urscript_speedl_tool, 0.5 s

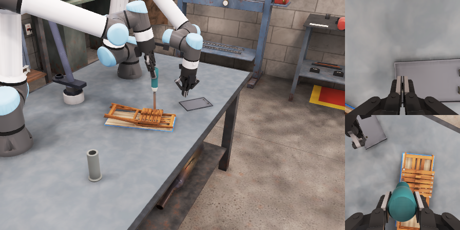R -67 542 1296, 24 97 1, -3 1 -100, 34. L 85 700 1426, -10 99 13, 93 5 36, 2. Camera 772, 2 51 86, 100 -3 0

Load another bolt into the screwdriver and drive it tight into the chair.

speedl(in_tool([0.000, 0.000, 0.002, 0.00, 0.00, 0.00]), a=5) # right
rq_move(255) # right
speedl(in_tool([-0.076, -0.017, -0.111, 0.31, -0.62, 0.69]), a=5) # left
rq_move(255) # left
